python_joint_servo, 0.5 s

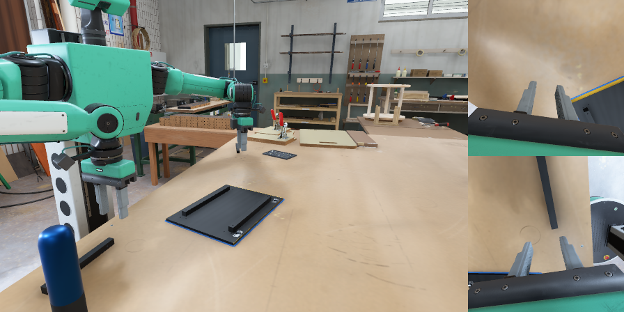R joints 76 68 -89 133 -102 85 -30, 405 -287 92, 0 0 -100, -100 -10 0, 45. L joints 71 64 -77 124 81 -92 -75, 464 291 121, 0 0 -100, 71 -70 0, 32. Torso joints 580. Base. Camera 913 -687 391, -43 86 -28, 90 44 0
right.servo_j([1.331, 1.191, -1.562, 2.324, -1.783, 1.476, -0.523])
right.gripper.move(0.045)
left.servo_j([1.245, 1.111, -1.337, 2.170, 1.418, -1.601, -1.314])
left.gripper.move(0.032)
torso.move(0.580)
base.move(0.000, 0.000, 0.000)

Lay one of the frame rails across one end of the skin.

right.servo_j([1.303, 1.359, -1.557, 2.329, -1.782, 1.429, -0.714])
right.gripper.move(0.040)
left.servo_j([1.245, 1.109, -1.337, 2.167, 1.419, -1.602, -1.315])
